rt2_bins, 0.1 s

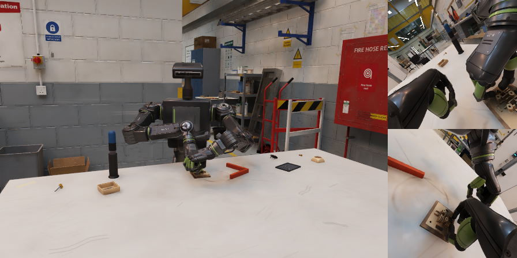R 488 87 13, 9 -2 -100, 93 36 7, 5, tips 18 32 107, 18 62 108, 6 43 73, -10 40 66, -22 39 60. L 589 80 47, -7 -30 -95, -20 94 -28, 0, tips 18 -43 106, 19 -52 107, 6 -45 63, -10 -43 56, -22 -42 51. Base. Camera 1747 189 468, -98 -8 -19, -9 100 1

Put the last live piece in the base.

0 127 128 133 128 128 128 242 128 128 128 128 128 128 128 128 128 128 128 128 128 128 128 127 135 127 128 128 136 255 126 139 134 126 118 134 128 126 130 128 130 129 129 130 130 128 128 128
